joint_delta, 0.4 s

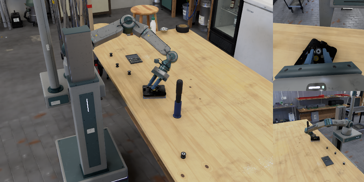R joints 77 73 -53 81 22 83 127, -149 -421 54, -15 69 -71, 97 22 1, 30. Torso joints 495. Base. Camera -1564 210 1006, 79 -30 -54, -36 -93 -1

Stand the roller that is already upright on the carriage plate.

R492486494510494506497500 B500500500
